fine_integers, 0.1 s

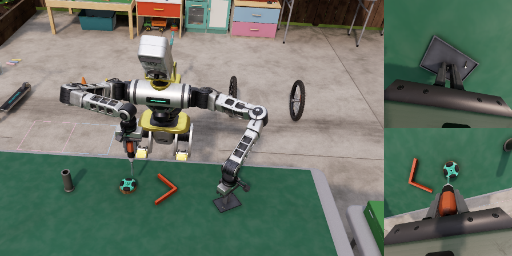R 386 -79 225, 0 0 -100, 0 -100 0, 30. L 438 372 15, 0 1 -100, 77 -64 0, 11. Base. Camera 1525 248 1286, -78 -4 -62, -9 99 5
38628,-7923,22548,-31391,1,30,3030,43762,37184,1508,-28364,-13368,-66,1116,0,0,0

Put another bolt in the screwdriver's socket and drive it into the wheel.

38616,-7914,22608,-31392,0,30,0,43767,37176,1443,-28358,-13369,-106,1111,1,2,0
